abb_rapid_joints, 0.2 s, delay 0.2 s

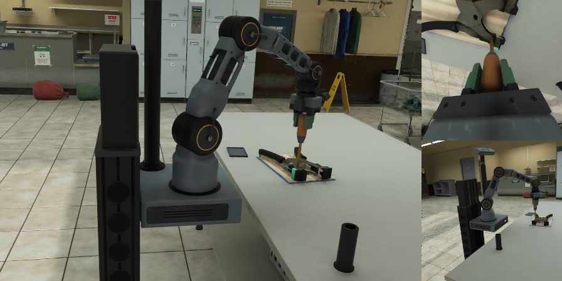R joints -24 19 98 1 63 -9, 472 185 208, 0 0 -100, 54 -84 0, 34. Torso joints 430. Base. Camera -151 -1150 567, 20 93 -29, 98 -20 5
MoveAbsJ [-23.9,19.1,98.2,0.8,62.8,-9.1], vmax, fine, tool0;
g_MoveTo 34.0;
Set_torso [430.0];
Set_base [0.0,0.0,0.0];

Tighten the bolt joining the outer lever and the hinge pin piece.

MoveAbsJ [-24.0,19.2,98.2,0.7,62.7,-9.0], vmax, fine, tool0;
g_MoveTo 24.1;
